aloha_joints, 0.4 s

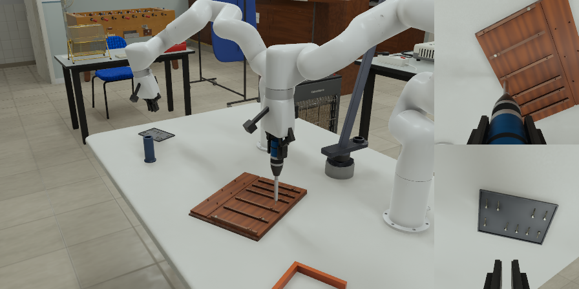R joints -12 30 -38 98 8 68 -80, 422 -719 141, -24 0 -97, 47 -88 -12, 10. L joints 28 -19 8 136 3 62 33, 361 109 224, 0 -1 -100, 0 -100 1, 37. Camera 1018 978 688, -44 -81 -39, -88 48 -3
[0.484, -0.326, 0.134, 2.382, 0.059, 1.075, 0.581, 0.42, -0.209, 0.515, -0.659, 1.709, 0.141, 1.187, -1.395, 0.11]

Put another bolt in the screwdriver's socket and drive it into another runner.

[0.484, -0.326, 0.133, 2.379, 0.059, 1.079, 0.581, 0.31, -0.261, 0.672, -0.671, 1.723, 0.207, 0.962, -1.353, 0.11]
